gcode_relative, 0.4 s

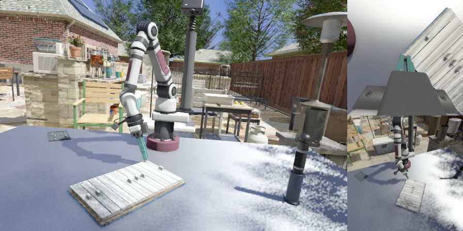R 244 -54 41, 1 33 -95, 100 -3 0, 6. Camera 1064 57 396, -98 -1 -21, -3 100 7

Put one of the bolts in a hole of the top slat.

G91 G1 X0.5 Y-1.0 Z-4.6 A0.0 B0.0 C0.0 S0.0
